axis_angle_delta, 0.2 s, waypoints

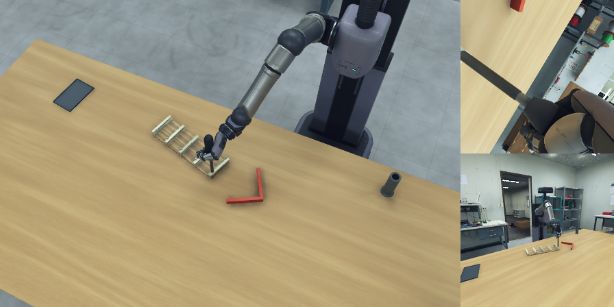R 680 -341 141, 43 -80 -42, 87 49 -5, 0, tips 13 39 101, 20 39 104, 4 32 98, -9 33 66. Base. Camera 1410 157 1552, -47 -24 -85, -44 90 -1

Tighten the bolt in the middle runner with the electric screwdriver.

position: 0.0 0.1 0.3; rotation: 0.60 0.73 0.33 0.1; thumb: -0.1 1.8 -0.8; index: -0.7 -1.9 -1.1; middle: -0.1 -0.4 -0.2; ring: 0.0 0.1 -1.1
base: 0.0 0.0 0.0
